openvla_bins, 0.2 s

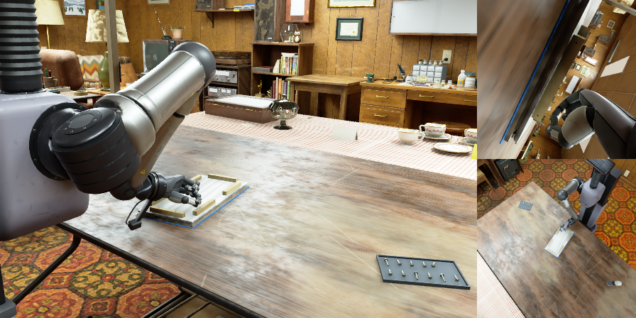R -86 101 1083, 90 41 14, 1 -35 94, 0, tips 15 34 91, 16 44 92, 5 37 59, -8 34 53. Base. Camera 438, 1 -96 -27

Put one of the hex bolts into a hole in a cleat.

128 131 128 128 128 128 1 128 128 128 128 128 128 128 128 128 128 128 128 128 128 128
